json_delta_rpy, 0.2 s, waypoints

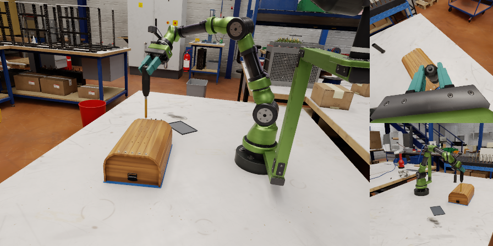R 471 -31 323, 32 72 -62, 91 -40 0, 31. Camera 163 890 493, 14 -92 -37, -98 -18 7

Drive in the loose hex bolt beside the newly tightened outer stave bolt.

{"arm": {"position": {"x": 0.0, "y": 0.0, "z": -2.0}, "rotation": {"roll": 0.1, "pitch": 0.0, "yaw": 0.0}, "grip": 0.00}}
